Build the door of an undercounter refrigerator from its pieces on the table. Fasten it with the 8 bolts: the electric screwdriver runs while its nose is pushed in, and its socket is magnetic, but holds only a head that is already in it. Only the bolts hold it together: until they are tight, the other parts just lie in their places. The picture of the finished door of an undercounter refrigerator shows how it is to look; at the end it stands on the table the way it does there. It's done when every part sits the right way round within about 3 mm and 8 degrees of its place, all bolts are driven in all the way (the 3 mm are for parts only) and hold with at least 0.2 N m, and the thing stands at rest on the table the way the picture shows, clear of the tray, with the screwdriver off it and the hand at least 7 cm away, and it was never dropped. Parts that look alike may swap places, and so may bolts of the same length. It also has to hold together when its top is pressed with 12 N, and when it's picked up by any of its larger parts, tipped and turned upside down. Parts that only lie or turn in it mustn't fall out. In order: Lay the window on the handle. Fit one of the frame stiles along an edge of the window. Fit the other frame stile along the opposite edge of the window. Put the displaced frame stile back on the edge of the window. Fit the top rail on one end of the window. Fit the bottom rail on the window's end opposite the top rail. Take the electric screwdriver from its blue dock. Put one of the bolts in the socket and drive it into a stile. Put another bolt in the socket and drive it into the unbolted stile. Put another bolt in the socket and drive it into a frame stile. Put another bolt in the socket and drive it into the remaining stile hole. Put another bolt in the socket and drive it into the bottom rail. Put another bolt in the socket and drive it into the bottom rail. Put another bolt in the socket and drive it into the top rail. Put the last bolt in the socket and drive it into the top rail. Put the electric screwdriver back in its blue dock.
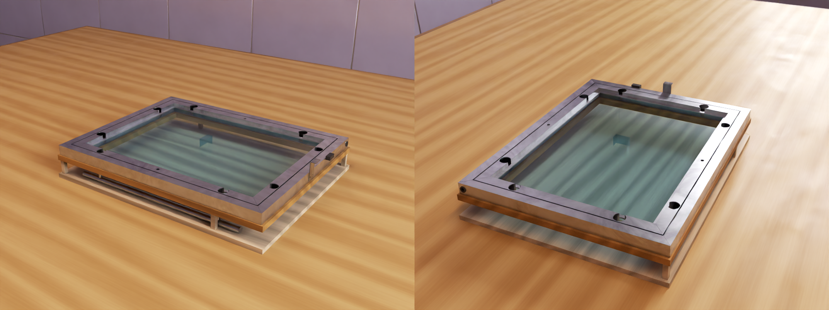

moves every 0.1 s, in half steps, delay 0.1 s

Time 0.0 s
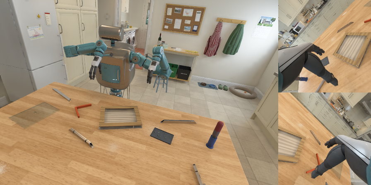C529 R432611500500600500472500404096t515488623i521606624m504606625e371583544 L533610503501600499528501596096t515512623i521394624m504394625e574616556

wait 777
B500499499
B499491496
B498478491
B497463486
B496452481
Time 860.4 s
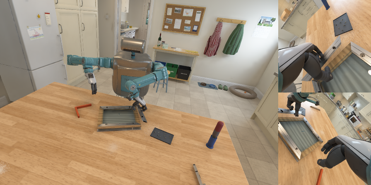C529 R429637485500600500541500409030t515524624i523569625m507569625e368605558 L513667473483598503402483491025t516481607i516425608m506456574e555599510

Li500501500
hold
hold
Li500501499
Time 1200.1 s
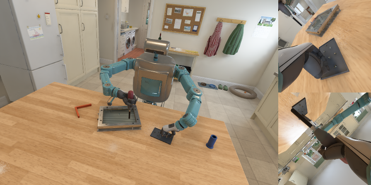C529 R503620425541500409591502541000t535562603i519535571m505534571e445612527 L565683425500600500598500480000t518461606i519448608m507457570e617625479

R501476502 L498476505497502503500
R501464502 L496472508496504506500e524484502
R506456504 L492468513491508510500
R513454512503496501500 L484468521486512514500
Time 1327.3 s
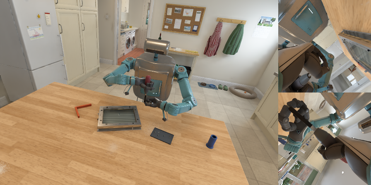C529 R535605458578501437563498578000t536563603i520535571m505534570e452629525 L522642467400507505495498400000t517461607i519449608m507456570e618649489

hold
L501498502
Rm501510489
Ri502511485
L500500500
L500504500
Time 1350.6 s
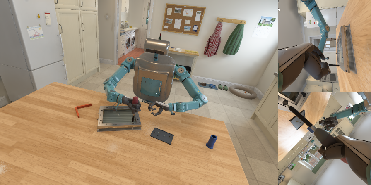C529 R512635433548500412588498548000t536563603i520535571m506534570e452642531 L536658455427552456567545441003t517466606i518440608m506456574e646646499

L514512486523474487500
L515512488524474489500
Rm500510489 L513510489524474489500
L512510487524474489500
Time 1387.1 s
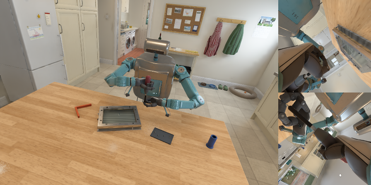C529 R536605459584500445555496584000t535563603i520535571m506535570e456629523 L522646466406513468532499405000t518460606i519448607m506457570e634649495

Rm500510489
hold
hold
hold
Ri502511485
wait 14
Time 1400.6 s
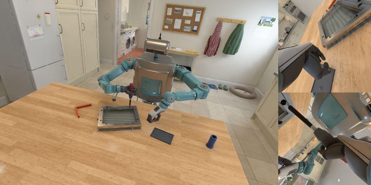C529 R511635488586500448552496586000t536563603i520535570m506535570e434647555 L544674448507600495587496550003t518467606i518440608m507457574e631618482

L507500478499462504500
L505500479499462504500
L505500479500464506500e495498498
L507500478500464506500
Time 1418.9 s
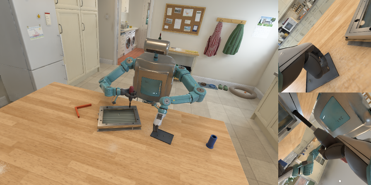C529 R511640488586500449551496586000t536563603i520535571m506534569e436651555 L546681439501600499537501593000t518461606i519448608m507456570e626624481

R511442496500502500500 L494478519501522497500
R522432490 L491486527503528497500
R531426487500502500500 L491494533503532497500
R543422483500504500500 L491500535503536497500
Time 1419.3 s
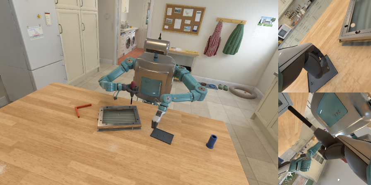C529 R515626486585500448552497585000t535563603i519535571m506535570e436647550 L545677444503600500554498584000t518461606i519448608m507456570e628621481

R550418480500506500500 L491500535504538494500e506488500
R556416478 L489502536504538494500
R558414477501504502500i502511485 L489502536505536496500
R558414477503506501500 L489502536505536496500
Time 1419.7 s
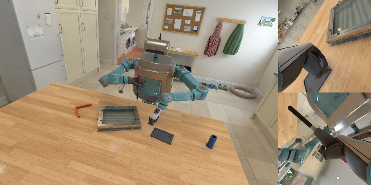C529 R527609481583500445555497583000t535563603i519535570m506535570e441639539 L543678451507600502575494566000t518461606i519448608m507456570e629620481

R557416475502506499500 L489500534503536497500
R551424475500506500500 L489502534503538497500
R543434478 L489502534502536499500
R531448487500504500500 L488500532499536503500i500502499e502496499
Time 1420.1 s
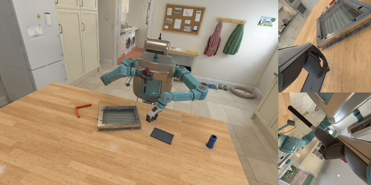C529 R538592476582500442558497581000t535563603i519535570m506535569e447628528 L541678458509600501590491543000t518461606i519448608m507456570e628620481

R521466493 L489498529496536506500
R509482497 L491498527494536506500
R504492499 L491500527495534508500
L490500525495534510500
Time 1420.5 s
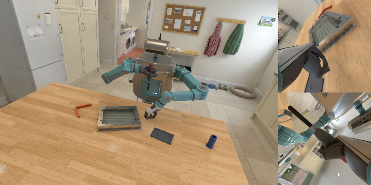C529 R541588475581499441559496581000t535563603i519535570m506535569e449625526 L539678464505600495598496518000t518461606i519448608m507456570e630620482

L491500522493536511500
L491500522493536509500
L492500524493534509500
Rm500510489 L492502526493534511500
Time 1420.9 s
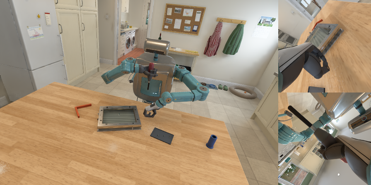C529 R541588475581499441559496581000t535563603i519535570m506535569e449625526 L536678468496599490600503492000t518461606i519448608m507456570e631622482

L492500524493536511500
Ri503511485 L493496522491534512500e503504503
L492494520490532512500
L494490519486530516500
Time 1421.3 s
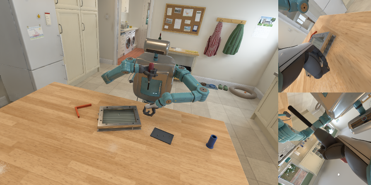C529 R541588475581499441559496581000t536563603i520535570m506535569e449625526 L534677473484598486594510467000t518461606i519448608m507456570e632624483

L493488517485528518500
L493484515484526521500
L493482515484526521500
Ri502511485 L492482513484526521500
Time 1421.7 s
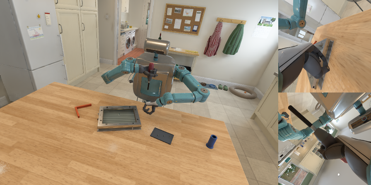C529 R541588475581499441559496581000t536563603i520535570m506535569e449625526 L532674476467592480583518448000t518461606i519448608m507456570e635627485

L492484513485526523500
L492484513483526523500
L494482513482526521500
L494482513482526521500
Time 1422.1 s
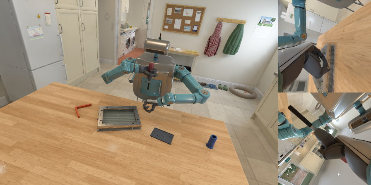C529 R541588475581499441559496581000t536563603i520535570m506535569e449625526 L529670478449583477568523430000t518461606i519448608m507456570e637631487

L496482512482524521500
Ri501511485 L498478511483522523500
L497476510481520524500
L499474509479516525500e514512510
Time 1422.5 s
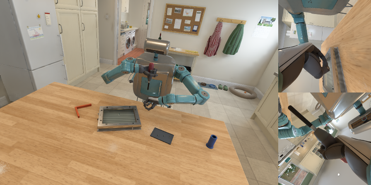C529 R541588475581499441559496581000t535563603i519535570m505535569e449625526 L527664481431568476550522416000t518461606i519448608m507456570e639636490

L500474506477512525500
L502472506476512528500
R501498502501500502500 L504470505476512528500
L503472508476512528500
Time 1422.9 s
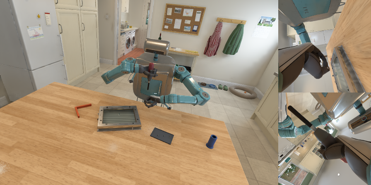C529 R541588475581499441559496581000t535563603i519535570m505535569e449625526 L527657481418551473540516410000t518461606i519448608m507456570e642639493

L502472506478512527500
L502472506478512527500
L503472503478512527500
Ri502511485 L501476504479510525500
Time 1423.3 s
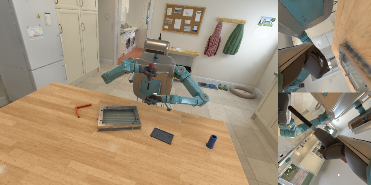C529 R541588475581499441559497581000t535563603i519535570m505535569e449625526 L527650483408529474529508405000t518461606i519448608m507456570e643644496

L499480503480508522500e499514509
L499484503485506516500
L501488502491504512500
hold
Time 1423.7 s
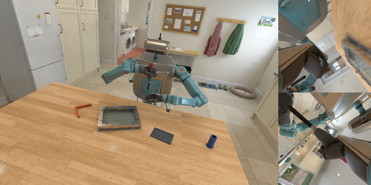C529 R541588475581499441559497581000t535563603i520535570m505535569e449625526 L526646483404515477524500403000t518461606i519448608m507456570e643647498

L500498500499502503500
hold
hold
hold
hold
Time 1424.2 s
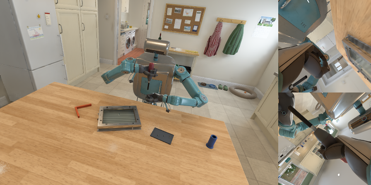C529 R541588475581499441559497581000t535563603i520535570m505535569e449625526 L526646483404514477523500403000t518461606i519448608m507456570e643647498

hold
hold
Ri503511485
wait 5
Ri502511485
hold
hold
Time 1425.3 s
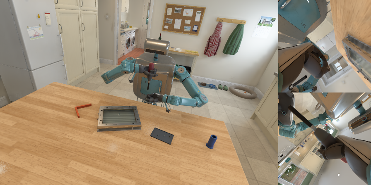C529 R541588475581499441559497581000t536563603i520535570m506535569e449625526 L526646483404514477523500403000t518461606i519448608m507456570e643647498

hold
hold
hold
Ri501511485m499510490
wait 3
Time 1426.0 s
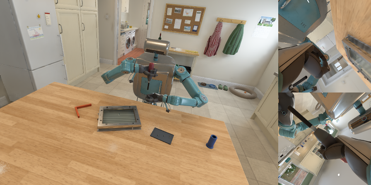C529 R541588475581499441559497581000t535563603i519536570m505535570e449625526 L526646483404514477523500403000t518461606i519448608m507456570e643647498

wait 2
Rm501510489
R501504502501498502500 L500500500500502500500
R501512504501496502500 L502500499500506500500
R501524504503490501500i502511484 L502498499500512500500
R502536506503484501500 L500500500500514500500
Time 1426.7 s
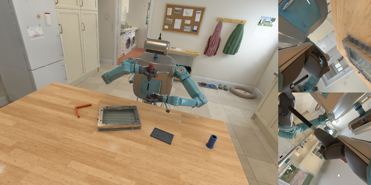C529 R541590476583500444556496583000t535563603i519536570m505535570e449626526 L527646483403514482518500402000t518461606i519448608m507456570e642648497

R505546507503480501500 L499500498500514500500
R507550508500480500500 L499500498500512500500
R506546504500484500500 L500498500
R504538505501488502500i503511485 Le494506502
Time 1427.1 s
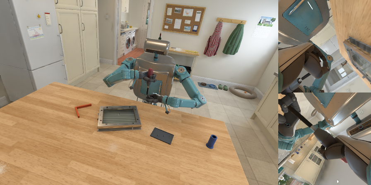C529 R542601477590499456544496590000t535563603i519535570m505535570e453633525 L526646483402514490510500401000t518461606i519448608m507456570e639648496

R503526503
R503514501501498502500
R500506500
Ri502511485
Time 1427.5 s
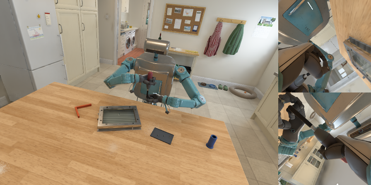C529 R542605478591499458542496591000t536562603i520535570m506535570e454635526 L526646483402514490511500401000t518461606i519448608m507456570e638649496

hold
hold
Rm500509489
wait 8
Ri501511485
hold
hold
hold
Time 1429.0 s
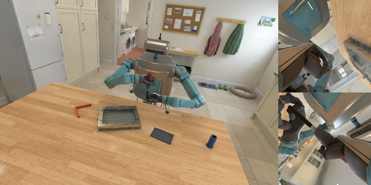C529 R542605478591500458542496591000t535563603i519535570m505535569e454635526 L526646483402514490511500401000t518461606i519448608m507456570e638649496

Ri502511485
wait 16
Rm500510489
hold
Ri503511486
hold
hold
hold
hold
hold
Ri502511485
hold
L500496500500502500500
L500492500
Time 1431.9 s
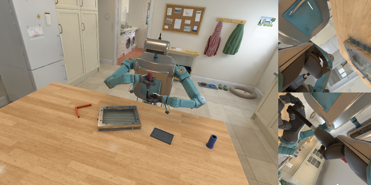C529 R542605478591500458542496591000t536562603i520535570m505535569e454635526 L527646484402514490510500401000t518461606i519448608m507456570e638649496

L500490500
L500488500
L500490500
Ri501511485 L500492500
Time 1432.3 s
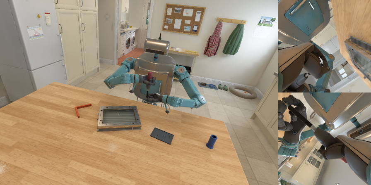C529 R542605478591500458542496591000t536562603i520535570m505535569e454635526 L526643483401514490510500400000t518461606i519448608m507456570e638648496

hold
L501496502
L501496502
L500496500
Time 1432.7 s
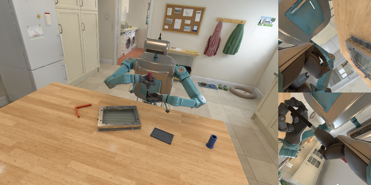C529 R542605478591500458542496591000t535563603i519535570m505535569e454635526 L527642484401514490510500400000t518461606i519448608m507456570e638648495

L498496501
L498496501
L500496500
hold
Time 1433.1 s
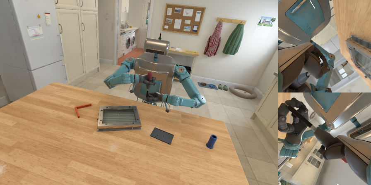C529 R542604478591500458542496591000t535563603i519535570m505535569e454634526 L526642484401514490510500400000t518461606i519448608m507456570e638648495

Ri502511486
hold
L500504500
L501508502
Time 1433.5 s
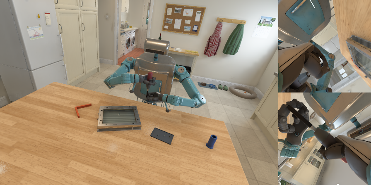C529 R542605478591500458542496591000t535563603i519536570m505535569e454634526 L526642484401514490510500400000t518461606i519448608m507456570e638648495

L501514502
L501516502
L498514501
Ri503511485 L498512501t500499499
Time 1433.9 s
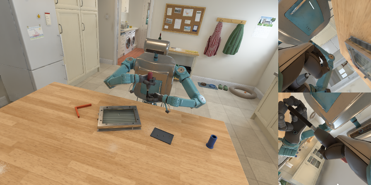C529 R542605478591500458542496591000t535563603i519536570m505535569e454635526 L526644484401514490510500400000t518461606i519449607m507456570e638649496

L500508500
hold
hold
hold
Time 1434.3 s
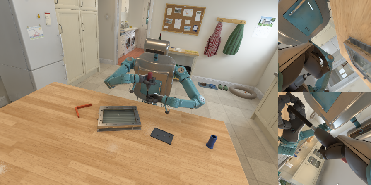C529 R542605478591500458542496591000t536562603i520536570m505535569e454635526 L526646484401514490510500400000t518461606i519449607m507456570e638649496

hold
hold
Ri502511486
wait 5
Ri501511485
hold
hold
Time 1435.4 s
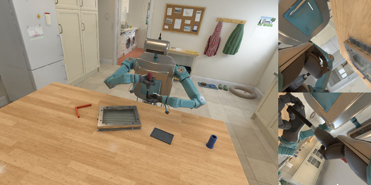C529 R542605478591500458542496591000t536563603i520535570m505535569e454635526 L526646484401514490510500400000t518461606i519449607m507456570e638649496

hold
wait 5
Rm501510489
Ri502511485
hold
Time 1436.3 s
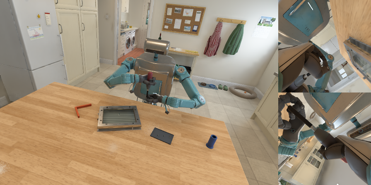C529 R542605478591500458542496591000t535563603i519536570m506535569e454635526 L526646484401514490510500400000t518461606i519449607m507456570e638649496

hold
hold
Rm500510489
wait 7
Ri502511486m500510489
hold
hold
hold
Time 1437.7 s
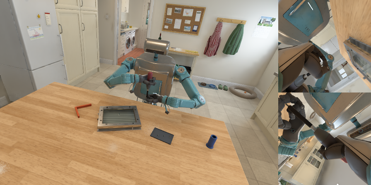C529 R542605478591500458542496591000t535563603i520536570m506535569e454635526 L526646484401514490510500400000t518461606i519449607m507456570e638649496

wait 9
Ri503511485
hold
hold
hold
Rm499510489
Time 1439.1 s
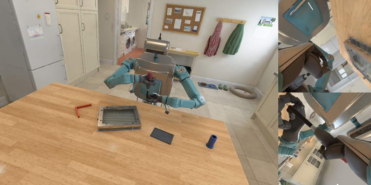C529 R542605478591500458542496591000t536562603i520535570m506535569e454635526 L526646484401514490510500400000t518461606i519449607m507456570e638649496

Ri502511485
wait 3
Rm500510489
hold
hold
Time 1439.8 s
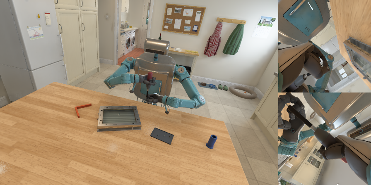C529 R542605478591500458542496591000t536562603i520535570m505535569e454635526 L526646484401514490510500400000t518461606i519449607m507456570e638649496

Ri502511485
hold
hold
Rm501510489
hold
Ri501511485
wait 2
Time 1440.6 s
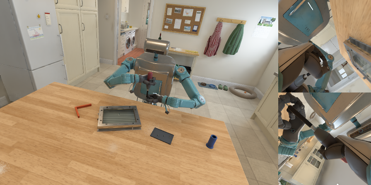C529 R542605478591500458542496591000t535563603i519536570m506535569e454635526 L526646484401514490510500400000t518461606i519449607m507456570e638649496

hold
hold
hold
Rm500510489
hold
hold
hold
Ri502511486
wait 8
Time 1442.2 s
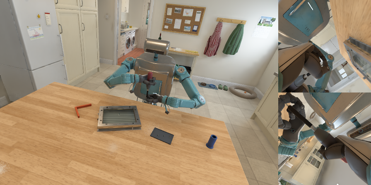C529 R542605478591500458542496591000t535562603i520536570m506535569e454635526 L526646484401514490510500400000t518461606i519449607m507456570e638649496

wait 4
Ri503511485
hold
hold
Rm499510489
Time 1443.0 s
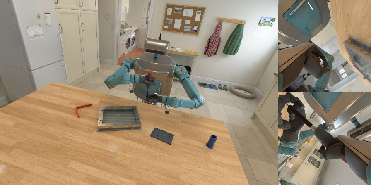C529 R542605478591500458542496591000t536562603i520535570m505535569e454635526 L526646484401514490510500400000t518461606i519449607m507456570e638649496

hold
hold
Ri502511485
hold
hold
Rm500510489
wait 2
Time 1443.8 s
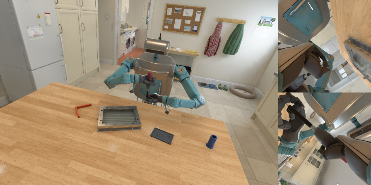C529 R542605478591500458542496591000t536562603i520535570m505535569e454635526 L526646484401514490510500400000t518461606i519449607m507456570e638649496

hold
Rm501510489
Ri501511485
hold
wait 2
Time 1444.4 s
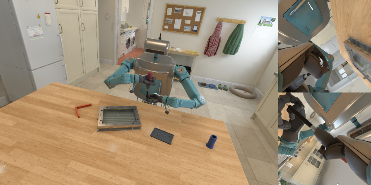C529 R542605478591500458542496591000t535562603i520536570m506535569e454635526 L526646484401514490510500400000t518461606i519449607m507456570e638649496

hold
hold
hold
hold
hold
Ri502511486
hold
Rm500510489
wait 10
